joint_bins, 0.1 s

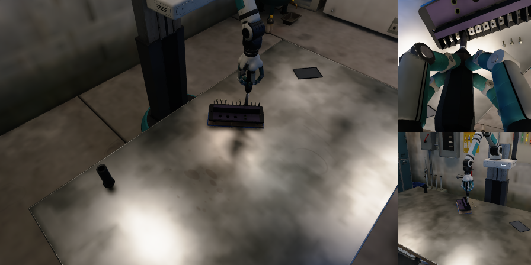R joints 9 44 100 4 34 -157, 607 -77 207, 4 4 -100, -81 58 -1, 26, tips 0 -22 143, 15 -5 143, 5 17 142, -19 15 145, -24 -11 145. Torso joints 832. Base. Camera 1103 -917 973, -45 47 -76, 73 69 -1

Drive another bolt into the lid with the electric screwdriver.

128 129 127 128 128 128 17 128 128 128 128 128 128 128 128 128 128 128 128 128 128 128 128 128 128 128
